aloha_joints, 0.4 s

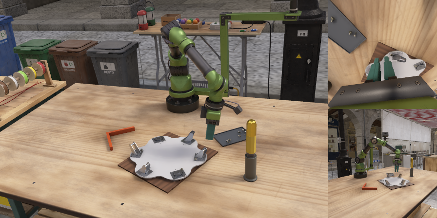R joints -13 39 37 92 -56 77 114, 372 253 88, 4 -17 -99, 96 26 0, 14. Camera 1436 589 783, -80 -39 -45, -39 92 -10
[-0.222, 0.677, 0.645, 1.599, -0.979, 1.344, 1.987, 0.15]

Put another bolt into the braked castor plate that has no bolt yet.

[-0.574, 0.807, 0.486, 1.421, -1.099, 1.771, 2.329, 0.15]
